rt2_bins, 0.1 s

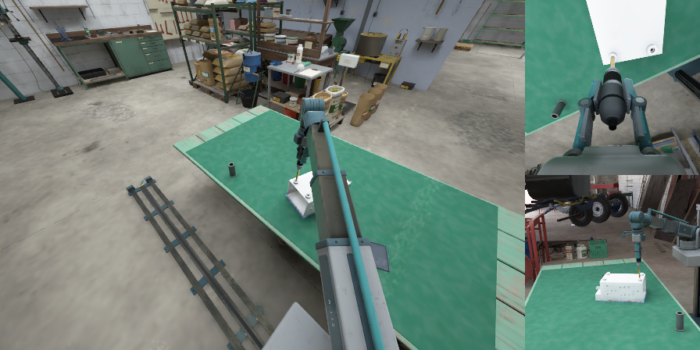R 571 516 298, -1 0 -100, -47 -88 1, 29. Base. Head 44 46. Camera 13 226 811, 50 48 -72, 69 -72 0

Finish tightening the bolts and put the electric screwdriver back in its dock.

0 128 128 128 128 128 128 255 128 128 128 128 128
